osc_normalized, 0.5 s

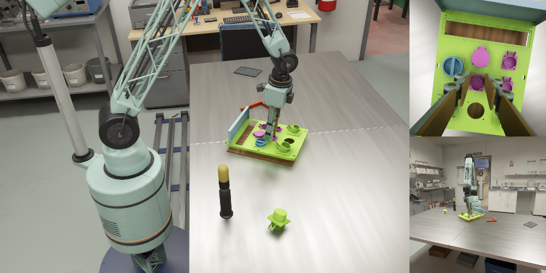R 488 -388 830, -2 13 -99, 99 11 0, 34. Base. Camera -683 -901 1708, 66 49 -57, 54 -84 -9

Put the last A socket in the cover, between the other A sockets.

[-0.004, -0.018, 0.140, -0.001, -0.001, -0.014, 0.38, 0.000, 0.000, 0.000]
